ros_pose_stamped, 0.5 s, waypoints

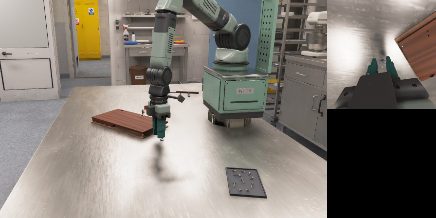R 361 186 32, 0 0 -100, 31 -95 0, 27. Camera 513 1210 443, -16 -94 -29, -99 16 0
pose: {position: {x: 0.3607, y: 0.1865, z: 0.0321}, orientation: {x: 0.987, y: 0.159, z: 0.001, w: 0.000}}
gripper: {position: 0.0269}

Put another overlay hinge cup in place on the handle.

pose: {position: {x: 0.3608, y: 0.1864, z: 0.0285}, orientation: {x: 0.987, y: 0.159, z: -0.002, w: 0.001}}
gripper: {position: 0.0369}
